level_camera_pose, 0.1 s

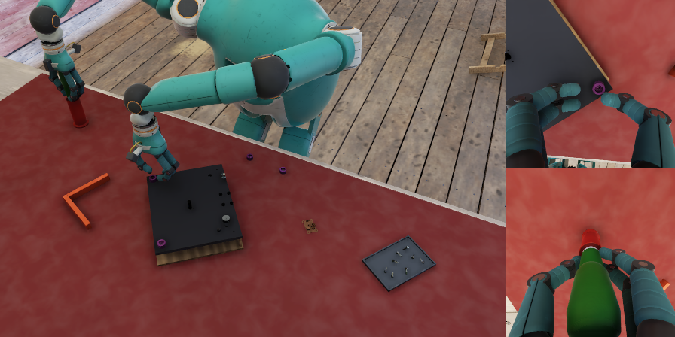R -550 798 1122, 0 100 -1, 89 0 -45, 18, tips 0 -19 145, 12 19 146, -12 13 147. L -248 845 824, 3 100 -5, -90 5 44, 26, tips 0 22 130, 12 -21 131, -12 -21 131. Base. Camera 918, 0 70 71, 100 -1 0
R363699531500600499589500455018t500500500i500500500m500500500 L438711456503600495410505544026t500500500i500500500m500500500 B500500500

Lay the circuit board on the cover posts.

R363701531500600500589500455003t500524489i500480492m500481492 L447708453502600496408504538030t500502500i500498500m500498500
